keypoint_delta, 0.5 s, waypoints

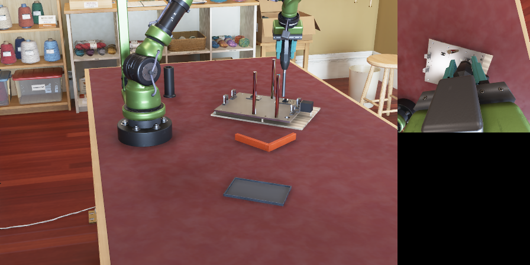R 293 421 1781, 2 93 37, 100 0 -4, 37. Camera 617, 0 37 93, 100 1 0

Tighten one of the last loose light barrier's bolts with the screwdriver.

R499505498517501499484501500
